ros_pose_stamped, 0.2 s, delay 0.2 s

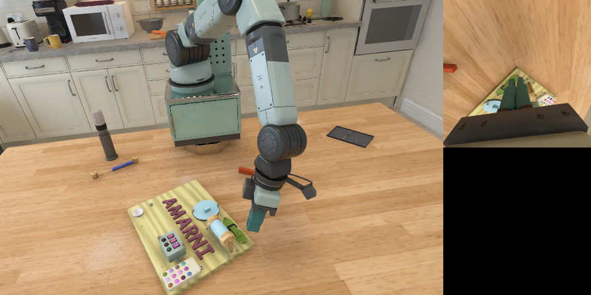R 516 70 74, 4 -27 -96, 98 -19 9, 6. Camera 945 -31 575, -84 8 -54, 13 99 -7
pose: {position: {x: 0.5161, y: 0.0701, z: 0.0736}, orientation: {x: 0.769, y: 0.625, z: -0.069, w: 0.117}}
gripper: {position: 0.0060}

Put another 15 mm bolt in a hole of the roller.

pose: {position: {x: 0.5410, y: 0.0389, z: 0.0743}, orientation: {x: 0.778, y: 0.607, z: -0.104, w: 0.127}}
gripper: {position: 0.0002}
